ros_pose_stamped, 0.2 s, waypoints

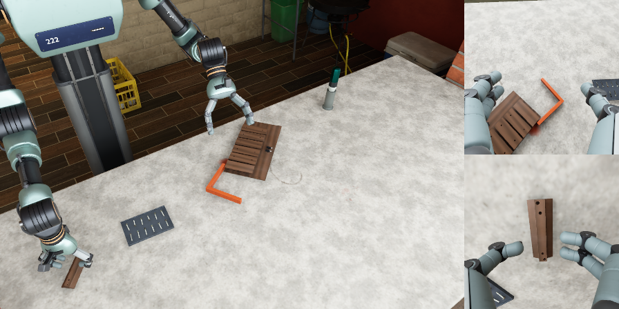R 595 -267 33, 0 0 -100, -61 -79 0, 45, tips 0 -32 129, 12 31 131, -12 31 131. L 541 296 260, 70 -12 -71, -17 -99 0, 112, tips 0 66 145, 12 -64 147, -12 -63 147. Base. Camera 1257 -145 964, -60 38 -70, 53 85 0
right_pose: {position: {x: 0.5955, y: -0.2669, z: 0.0333}, orientation: {x: 0.946, y: -0.324, z: -0.002, w: 0.000}}
right_gripper: {position: 0.0452}
right_thumb: {thumb_x: 0.0000, thumb_y: -0.0316, thumb_z: 0.1291}
right_index: {index_x: 0.0115, index_y: 0.0306, index_z: 0.1308}
right_middle: {middle_x: -0.0115, middle_y: 0.0309, middle_z: 0.1308}
left_pose: {position: {x: 0.5414, y: 0.2955, z: 0.2600}, orientation: {x: 0.921, y: -0.078, z: 0.381, w: 0.035}}
left_gripper: {position: 0.1120}
left_thumb: {thumb_x: 0.0000, thumb_y: 0.0656, thumb_z: 0.1453}
left_index: {index_x: 0.0115, index_y: -0.0637, index_z: 0.1471}
left_middle: {middle_x: -0.0115, middle_y: -0.0631, middle_z: 0.1471}
base: {forward: 0.0000, left: 0.0000, turn_left: 0.000}

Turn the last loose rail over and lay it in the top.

right_pose: {position: {x: 0.5954, y: -0.2681, z: 0.0143}, orientation: {x: 0.946, y: -0.324, z: 0.000, w: 0.000}}
right_gripper: {position: 0.0457}
right_thumb: {thumb_x: 0.0000, thumb_y: -0.0317, thumb_z: 0.1291}
right_index: {index_x: 0.0115, index_y: 0.0311, index_z: 0.1307}
right_middle: {middle_x: -0.0115, middle_y: 0.0311, middle_z: 0.1312}
left_pose: {position: {x: 0.5415, y: 0.2957, z: 0.2599}, orientation: {x: 0.921, y: -0.078, z: 0.381, w: 0.035}}
left_gripper: {position: 0.1122}
left_thumb: {thumb_x: 0.0000, thumb_y: 0.0653, thumb_z: 0.1453}
left_index: {index_x: 0.0115, index_y: -0.0635, index_z: 0.1471}
left_middle: {middle_x: -0.0115, middle_y: -0.0630, middle_z: 0.1470}
base: {forward: 0.0000, left: 0.0001, turn_left: 0.000}
